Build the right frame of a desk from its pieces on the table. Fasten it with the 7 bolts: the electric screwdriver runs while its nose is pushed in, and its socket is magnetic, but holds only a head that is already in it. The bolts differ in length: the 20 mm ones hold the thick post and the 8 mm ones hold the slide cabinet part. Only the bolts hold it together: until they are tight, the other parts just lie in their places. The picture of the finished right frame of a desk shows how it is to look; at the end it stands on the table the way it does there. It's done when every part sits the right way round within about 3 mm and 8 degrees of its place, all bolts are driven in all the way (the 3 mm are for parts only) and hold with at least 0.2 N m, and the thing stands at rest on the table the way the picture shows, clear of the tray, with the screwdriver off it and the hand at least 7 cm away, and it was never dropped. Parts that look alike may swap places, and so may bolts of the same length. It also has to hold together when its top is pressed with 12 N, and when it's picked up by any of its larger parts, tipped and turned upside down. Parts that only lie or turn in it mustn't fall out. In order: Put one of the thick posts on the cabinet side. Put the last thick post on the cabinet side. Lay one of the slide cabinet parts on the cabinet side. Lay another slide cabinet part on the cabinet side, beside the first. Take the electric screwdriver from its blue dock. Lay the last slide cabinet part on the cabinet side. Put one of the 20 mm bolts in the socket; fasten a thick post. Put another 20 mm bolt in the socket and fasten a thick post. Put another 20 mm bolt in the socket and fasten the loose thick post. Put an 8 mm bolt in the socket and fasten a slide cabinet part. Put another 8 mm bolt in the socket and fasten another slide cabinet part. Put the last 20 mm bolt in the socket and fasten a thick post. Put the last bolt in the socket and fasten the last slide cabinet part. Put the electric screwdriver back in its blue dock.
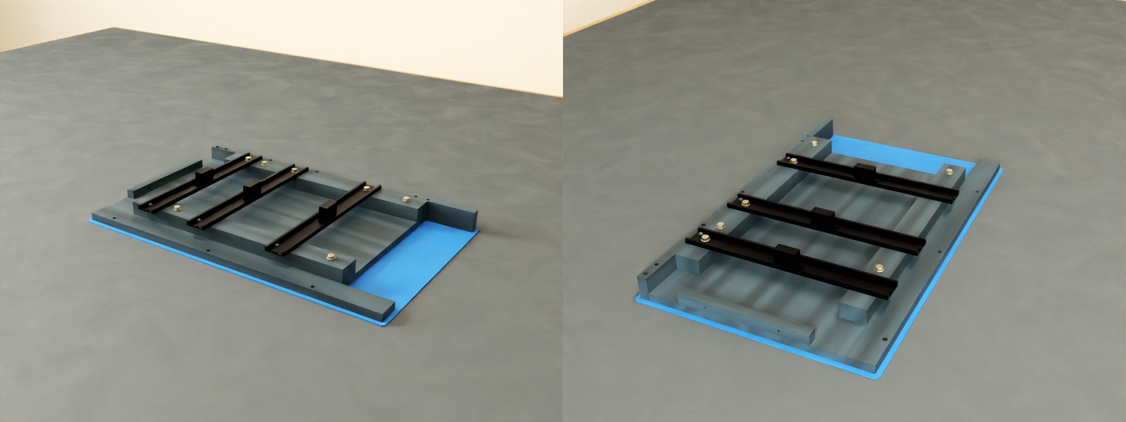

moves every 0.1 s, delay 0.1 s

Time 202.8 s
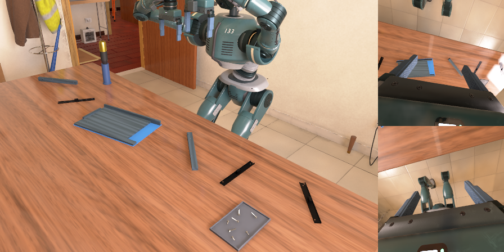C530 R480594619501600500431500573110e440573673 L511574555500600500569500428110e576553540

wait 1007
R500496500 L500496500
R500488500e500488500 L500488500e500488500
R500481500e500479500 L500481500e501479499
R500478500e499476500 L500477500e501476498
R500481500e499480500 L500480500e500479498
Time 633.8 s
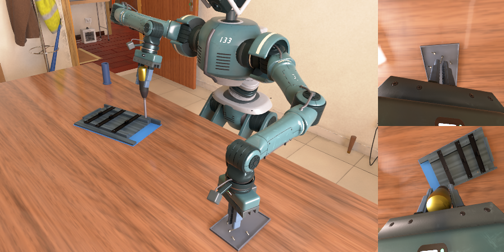C530 R457620534478594474424500565037e425566610 L533658391500600500453500588007e586598445

hold
hold
hold
hold
R500504500
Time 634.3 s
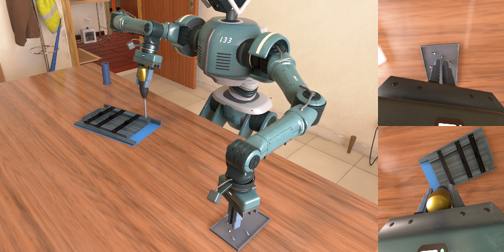C530 R457621534478594474424500565037e423575608 L533658391500600500453500588007e586598445

R500505500
hold
hold
hold
hold
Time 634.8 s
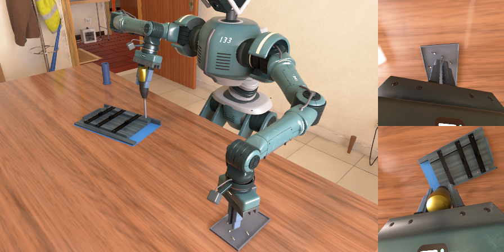C530 R457621534478594474424500565037e423575608 L533658391500600500453500588007e586598445

hold
R500505500
hold
hold
hold
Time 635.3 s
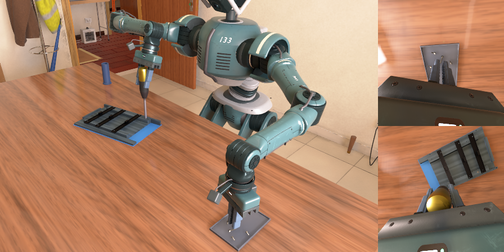C530 R457621534478594474424500565037e423575608 L533658391500600500453500588007e586598445

hold
hold
hold
hold
R500505500
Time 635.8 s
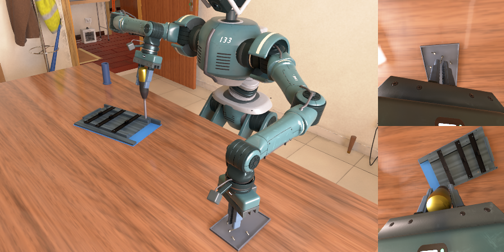C530 R457621534478594474424500565037e423575608 L533658391500600500453500588007e586598445

hold
hold
hold
hold
hold
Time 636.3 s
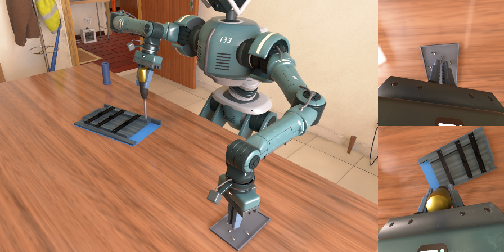C530 R457621534478594474424500565037e423575608 L533658391500600500453500588007e586598445

hold
hold
hold
R500505500
L500501500
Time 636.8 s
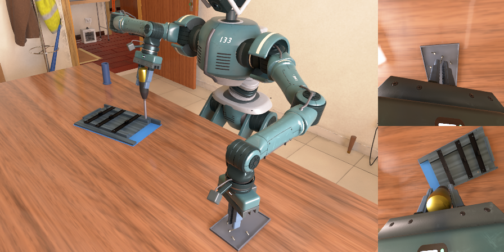C530 R457622534478594474424500565037e423575608 L533658391500600500453500588007e586598445

L500504500
L501508501
L501512502
L501512501
L501510500
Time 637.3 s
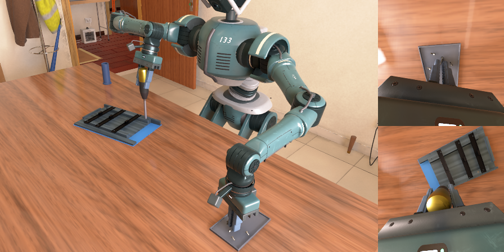C530 R457622534478594474424500565037e423575608 L534662392500600500453500588007e587600445

L500507500
L500505500
R500505500 L499503500
hold
hold
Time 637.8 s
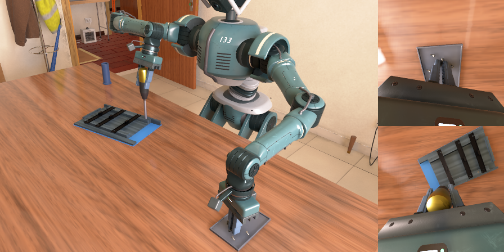C530 R457622534478594474424500565037e423575608 L534664392500600500453500588007e587600445

L499504500500500500492
hold
hold
R500505500501501499500
hold
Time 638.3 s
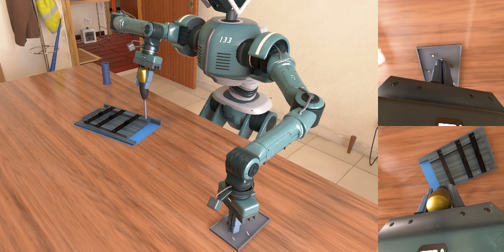C530 R457622534478594474424500565037e423575608 L534664392500600500453500588002e586600445

hold
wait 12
R500504500 L500503500
R500502500 L500501500
R500499500 L500495500
R500495501 L500484500
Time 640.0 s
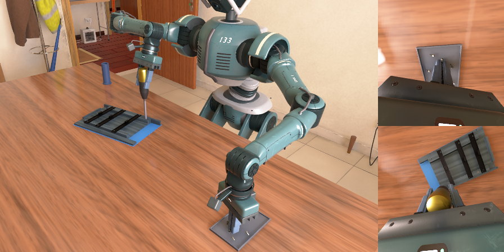C530 R457621534478594474424500565037e423575608 L534663392500600500453500588002e587600445

R500493501 L499476500
R500491501 L500476500
R501492500 L501482500
L501491500
L500498500
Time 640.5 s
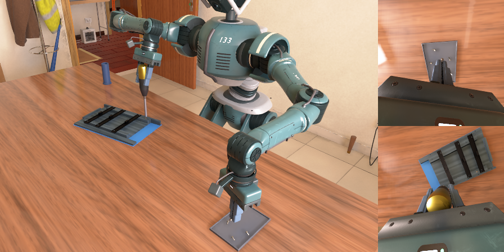C530 R457618534479594475424500565037e423574608 L534653392500600500453500588002e588596445

hold
hold
hold
hold
L500500500
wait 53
R500497500500501500500 L499500503501501500500
R500493499500502500500 L498499509502502501500
R500488498500503500500 L495498518504505503500
R500481498500506500500 L492496529506508506500e515497502
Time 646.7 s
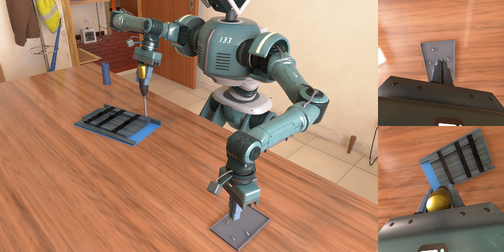C530 R456617534478594475425500567037e424572607 L533653395499600502455498589002e590596445

R499474497500508500500 L489495539508510508500
R497469497500510500500 L489495548510512510500
R497467494500513500500 L488496553510513511500
R497469489500516500500 L487495552510513512500
R496473483500519500500e510475479 L487495552510513513500
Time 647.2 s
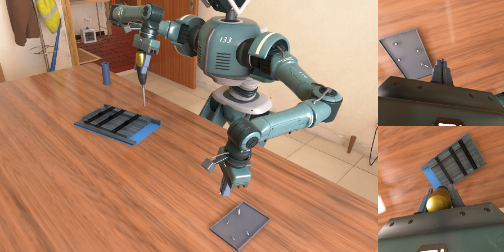C530 R455602531474594480440500580037e426563600 L527650419484597519477478595002e601596448

R494480477500522500500e514470478 L487496553509513513500
R493486472500524500500 L487496554509513514500
R491491469500526500500e518476469 L486494554508513515500
R491495469500526501500 L485493554508512515500
R493496472499522502500e516487471 L484493553507512515500
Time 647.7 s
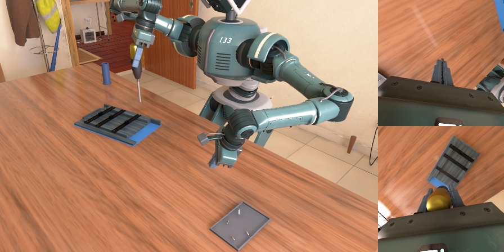C530 R451594517468595494481499598037e434550584 L520647448468586539508461592002e610597451

R495498477499516501500 L480494549507511516500
R497498484499511501500e511493485 L475494543507511517500
R499499491499506501500 L469494537506510517500
R500498496 L461494533505510518500e478514494
L456495530505509518500
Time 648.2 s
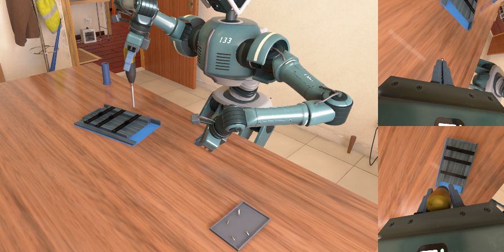C530 R449593507466594501505501600037e439547576 L506644473455568557539458582002e605603450

L455495528505508518500
L456496527504507518500
L456497526504506519500
L457498526504506519500
L457497525503505519500
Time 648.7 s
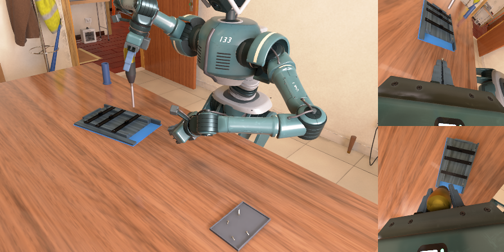C530 R449593507466594501504501600037e439547576 L482642489444545570564469570002e586617450

L456496525503504519500
L456496525503504520500
L459496524503503519500e463525516
L463495523502502517500
L471496519501501513500
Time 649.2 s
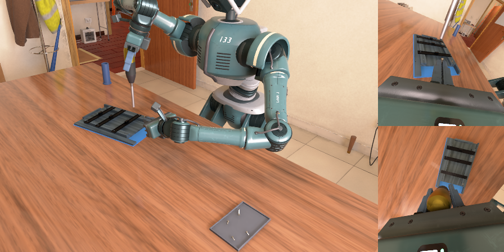C530 R449593507466594501504501600037e439548577 L458639503439519577577491563002e566631459

L481498513501501509500
L489499507501500505500
L496499503501500502500
hold
L500500500
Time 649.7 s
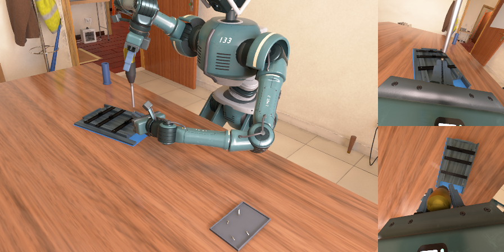C530 R449593507466594501504501600037e439548577 L451638508438510578578499562002e561635463

hold
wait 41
R501501500
R502505499
R502507499
R501507500
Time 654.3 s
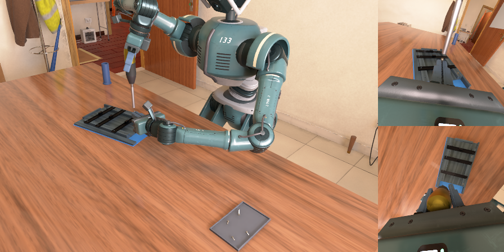C530 R449595507466594501504501600037e439548576 L451638508438510578578499562002e561635463

R500505501
hold
R500501500
R500500499
R501500499
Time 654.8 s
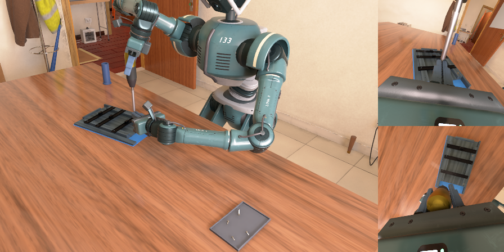C530 R449597507466594501504501600037e438549576 L451638508438510578578499562002e561635463

R502499500
R502499501
R501499502500500499500
R499499502 L500499500
R499499500
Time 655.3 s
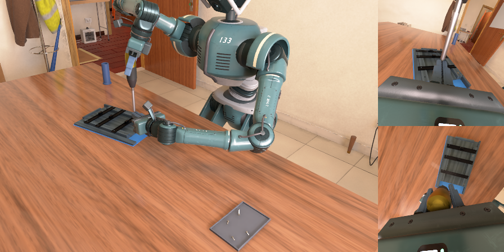C530 R449597507466594501504501600037e438549576 L451638508438510578578499562002e561635463

R499499498501496500500
R501500498501488500500
R501500498500479500500e495501509
R501500498500471500500
R501499497500467500500
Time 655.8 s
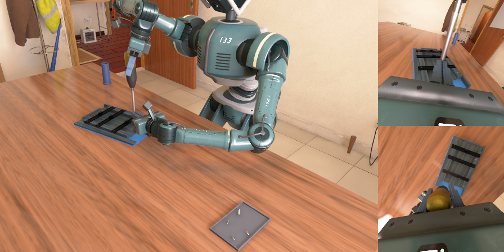C530 R449597506467594493481501598037e436550580 L451638508438510578578499562002e561635463

R501499497500466499500
R502499498500466499500
R503500498500466500500
R503499498500466500500e492509513
R503499498501468500500
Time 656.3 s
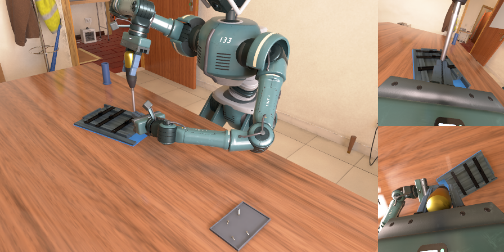C530 R450597505478594474425500566037e430556588 L451638508438510578578499562001e561635463

R503499498501471500500
R503499498501474499500
R502499499500485499500
R501500500500498499500
R501500501500505500500
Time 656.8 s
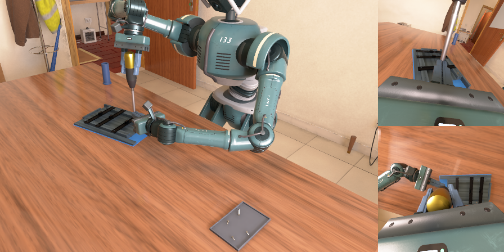C530 R451597504490594468405500530037e428560590 L451638508438510578578499562001e561635463

R500499501500508500500
R499499501500509499500
R499499501500508499500
hold
R501500501500498500500
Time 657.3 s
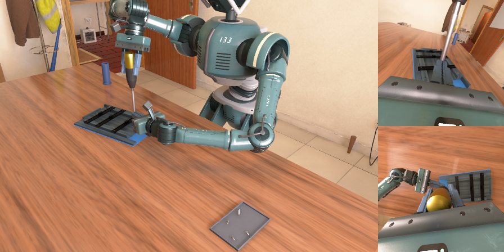C530 R451597504486594469409501542037e429559589 L451638508438510578578499562001e561635463

hold
R500500501501498499500
hold
hold
hold
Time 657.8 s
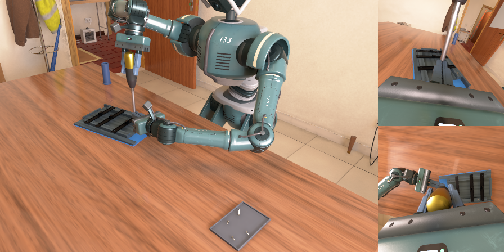C530 R451598504487594469408501539037e429560590 L451638508438510578578499562002e561635463

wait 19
R501500500
L500500500500500500514
R500500500 L500500500500500500510
R500499500500500500500
hold
R500498500
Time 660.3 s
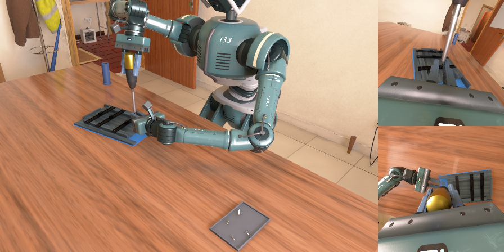C530 R451598504487594469408501539037e429560590 L451638508438510578578499562012e561634463

hold
R500498500
L501500499
R500498501 L502500497
L506501492499500500500
R500498500 L511502487498500500497
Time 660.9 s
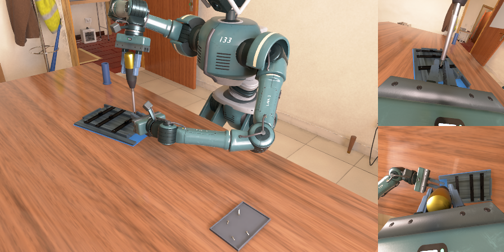C530 R451598505487594469408501539037e429560590 L452638506438511578578499562012e562634462

R500497500 L517503479494500500506
R499497501 L521505471490501500500
R494498503500501500500 L526506464485502499500
R489500505500503500500 L529507460481503498500
R481502508500504500500 L531506458479504498500
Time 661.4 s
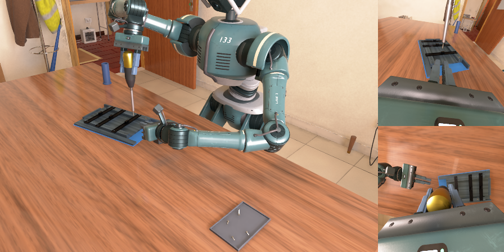C530 R448597506487594469409501541037e428560591 L464641489440529575580512559008e573627455

R475504510500504500500 L532506456479505498500
R469506512500505500500e496505518 L531506456480506497500
R466506514501507500500 L530506456480506497500
R464505514501507500500 L531506456479507497500
R463507515500507500500 L533506455479508496500
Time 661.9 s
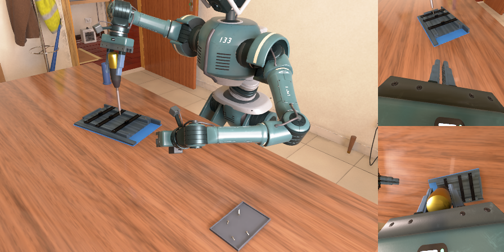C530 R431601512484595472414500551037e426564601 L481645465450559563586529542008e582615449

R462507515500507500500 L532506456480508495500
R463507514500507500500 L531505457481509495500
R463507513500507501500 L531505456481510495500
R466508513500506501500 L530505455481510495500
R472509512500505500500 L531506455481510494500
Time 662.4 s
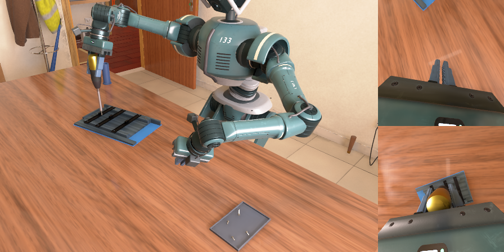C530 R411606520480594474421500561037e424569609 L499648440465583544594532514008e587607447

R479511510500504500500e500504509 L533506455482511493500
R486511507500503500500 L534506453483511492500e502486497
R492509504500502500500 L534504453483511492500
R497506502 L532502454483512492500
R500505501 L530503456484512491500
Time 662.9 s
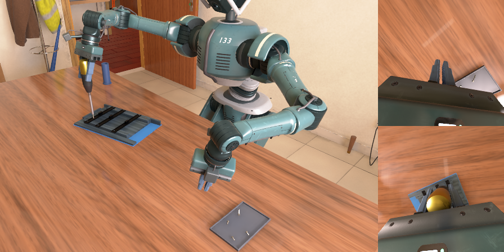C530 R404612524479594475424500565037e424571612 L517650414484597520597519484008e588601445

L527507459486511491500
R500500500 L524510465488510492500
L518512474490508494500
L511513484493505496500
L505513493497502497500
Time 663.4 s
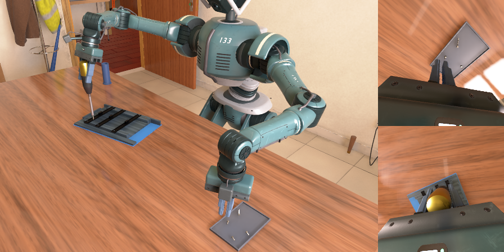C530 R404613524479594475424500565037e424571612 L528656397499600501594501466008e586600445

L502510498499501499500
hold
hold
L500500500
hold
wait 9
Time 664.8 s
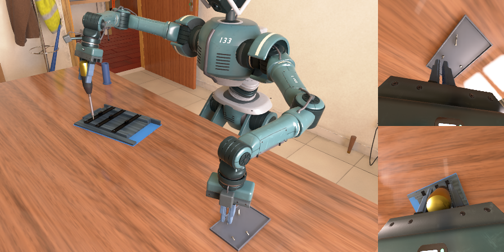C530 R404613524479594475424500565037e424571612 L529659397500600500594500465008e586600445

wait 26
R500500500
R500502500
R499504499
R500505499
R501504500
R500503501
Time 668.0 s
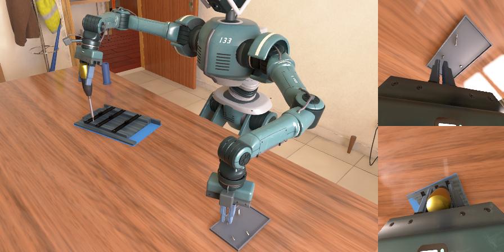C530 R404615523479594475424500565037e424572612 L529659397500600500594500465008e586600445

R499502501
R500501501
R500500501
R500501500
R499502500
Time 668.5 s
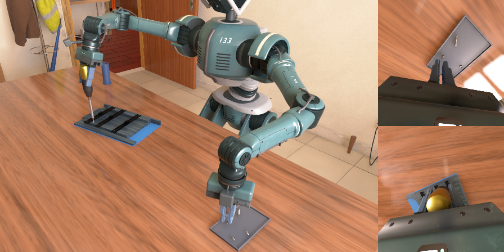C530 R403616524479594475424501565037e424573612 L529659397500600500594500465008e586600445

hold
hold
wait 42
R499501500
R498500500
R497500499
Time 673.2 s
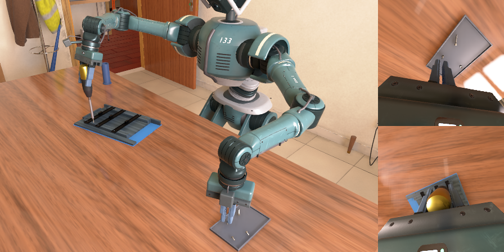C530 R403616524479595475424501565037e424573612 L529659397500600500594500465008e586600445

R497501499
hold
hold
R501497500500500502500
R503498501
